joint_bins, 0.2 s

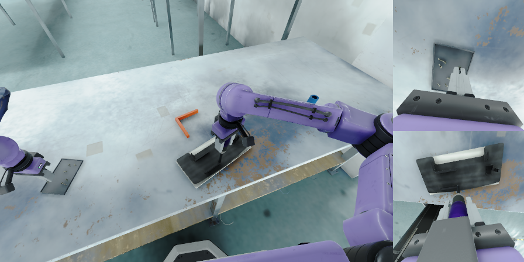R joints 88 49 92 115 -56 -110 72, 448 -150 163, 2 0 -100, 51 -86 1, 37. L joints 95 80 65 89 -66 -79 20, 469 510 40, 5 -1 -100, 19 98 0, 2. Torso joints 716. Base. Camera 124 -10 666, 61 -8 -78, -14 -99 0

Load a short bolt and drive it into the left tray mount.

128 128 128 128 128 128 128 2 128 128 128 128 128 128 128 14 128 128 128 128
